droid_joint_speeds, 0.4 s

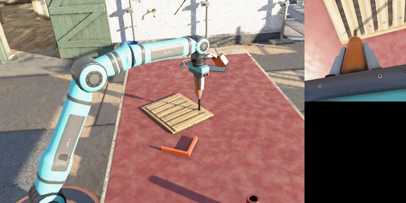R joints -31 26 70 0 84 1, 798 434 164, 2 0 -100, -49 87 -1, 34. Base. Camera 607 -869 832, -4 87 -49, 100 0 -8

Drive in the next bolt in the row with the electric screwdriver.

[0.18, 0.00, 0.00, 0.42, 0.02, -0.23, 0.78, 0.000, 0.000, -0.002]
